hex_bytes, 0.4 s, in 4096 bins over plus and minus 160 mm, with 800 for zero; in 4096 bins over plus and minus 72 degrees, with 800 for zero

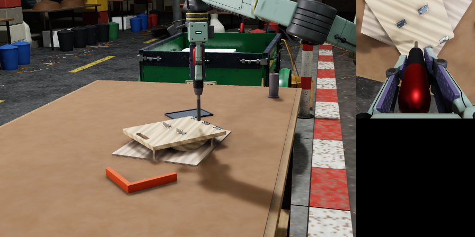R 53 273 1410, 1 100 -1, -4 1 100, 29. Base. Camera 483, -1 28 96, 100 2 0

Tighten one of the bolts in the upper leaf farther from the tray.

9A75EC81D7FC8037FFDFF800800800
